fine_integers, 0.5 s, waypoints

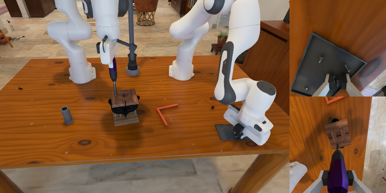R 451 -86 324, 5 0 -100, 99 -10 5, 32. L 628 505 16, -1 0 -100, 90 44 0, 12. Camera 1118 3 669, -78 6 -63, 7 100 1
45054,-8596,32352,23096,20847,626,3215,62764,50492,1631,-16623,-26586,21,1156

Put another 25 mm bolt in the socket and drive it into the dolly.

45062,-8581,32119,23099,20846,629,2343,62764,50501,1638,-16620,-26589,20,1156
